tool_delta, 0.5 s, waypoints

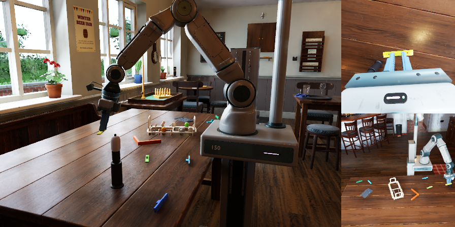R -272 256 1012, -26 97 1, 6 0 100, 17. Base. Camera 444, 0 19 98, 100 0 0

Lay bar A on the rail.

R500501500500500500496 B425500500
